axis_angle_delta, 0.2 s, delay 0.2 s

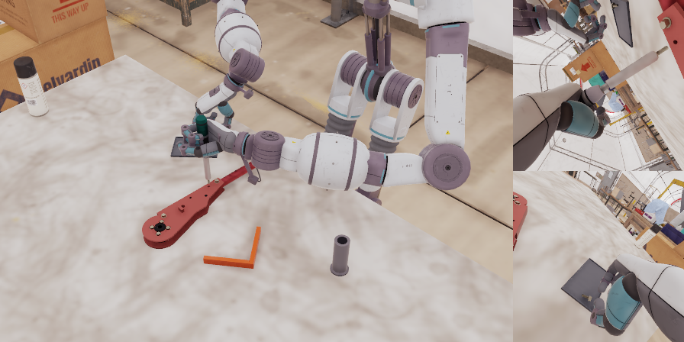R 378 -288 802, 0 0 -100, 75 -67 0, 5, tips 24 40 133, 26 76 135, 8 54 93. L 630 -143 980, 88 -48 3, 48 88 -6, 0, tips 47 -77 128, 30 -52 80, 8 -50 80. Base. Camera 1337 900 1970, -52 -54 -66, -70 71 -3

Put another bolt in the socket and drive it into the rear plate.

right position: 0.0 0.0 0.0; thumb: 0.0 0.0 0.0; index: 0.0 0.0 0.0; middle: 0.0 0.0 0.0
left position: 0.2 -0.1 -0.9; rotation: 0.32 0.89 0.31 0.4; thumb: -0.1 -0.3 -0.2; index: 0.1 -0.7 -0.7; middle: -0.1 0.0 -0.1
base: 0.0 0.0 0.0
